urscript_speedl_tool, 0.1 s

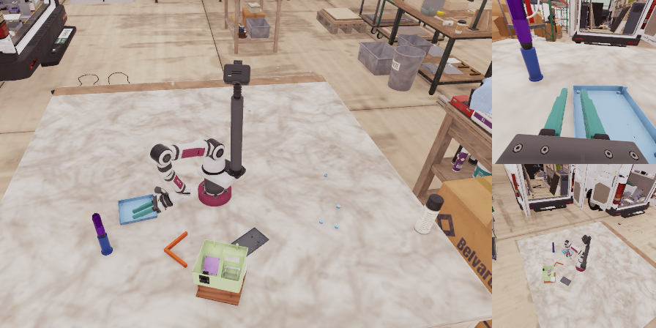R -465 1233 1152, -91 34 -25, -25 4 97, 26. Camera 1292, 2 63 78, 100 -3 0

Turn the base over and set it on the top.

speedl(in_tool([-0.031, -0.002, -0.024, 0.00, 0.16, -0.35]), a=5)
rq_move(172)
